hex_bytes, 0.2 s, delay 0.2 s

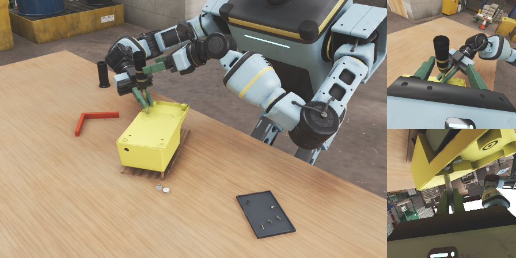R -138 502 1009, 49 39 -78, 86 -10 49, 11. L -112 390 1021, -88 36 30, 34 5 94, 75. Base. Camera 656, 0 51 86, 100 0 0

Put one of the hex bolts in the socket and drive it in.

8048077FD6D97FC788FFF80080080080080080051D800800800
